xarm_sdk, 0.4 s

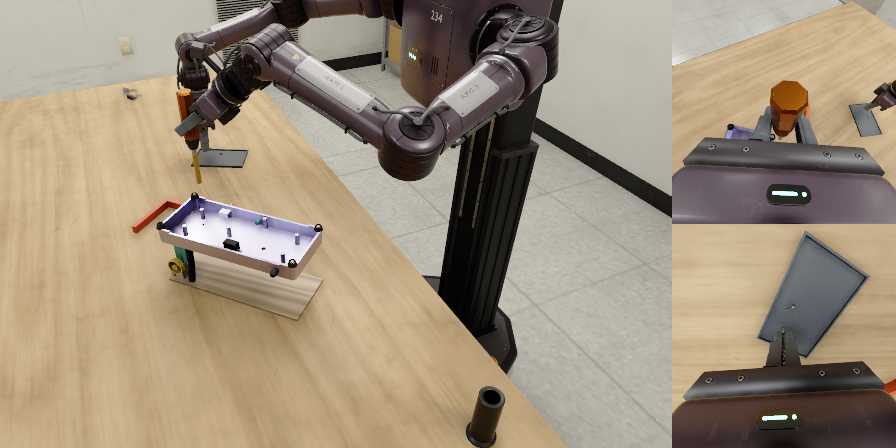R 546 -482 33, 1 1 -100, -9 100 1, 2. L 636 -80 302, 61 -47 -64, -61 -79 0, 29. Base. Camera 757 924 782, -33 -73 -60, -91 41 0
right.set_servo_cartesian([546.0, -482.3, 33.0, 179.7, 0.9, -174.9])
right.set_gripper_position(13)
left.set_servo_cartesian([635.8, -79.6, 302.2, -179.9, -50.1, -37.6])
left.set_gripper_position(224)
base.move(0.0, 0.0, 0.0)

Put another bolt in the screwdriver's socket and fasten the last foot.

right.set_servo_cartesian([541.0, -437.2, 56.5, 179.4, 12.7, -144.0])
right.set_gripper_position(1)
left.set_servo_cartesian([565.4, -128.5, 290.9, -179.8, -50.0, -43.2])
left.set_gripper_position(154)
